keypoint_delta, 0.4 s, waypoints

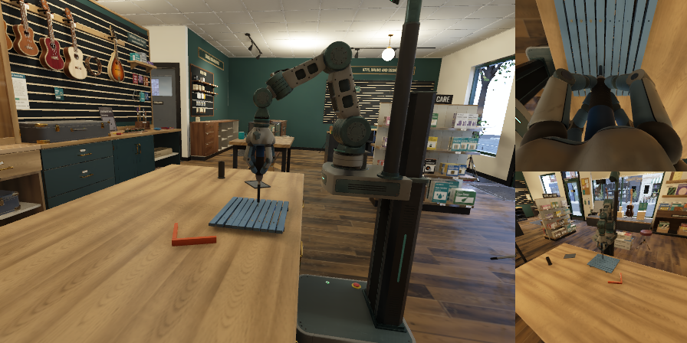R 14 209 1014, -1 100 0, -57 0 82, 25, tips 0 -23 156, 22 0 156, 0 21 155, -22 0 156. Base. Camera 398, 1 21 98, 100 -4 0

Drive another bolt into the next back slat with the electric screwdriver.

R464492418490499511507500487t501514493i472500482m504475485r526499485 B500500500
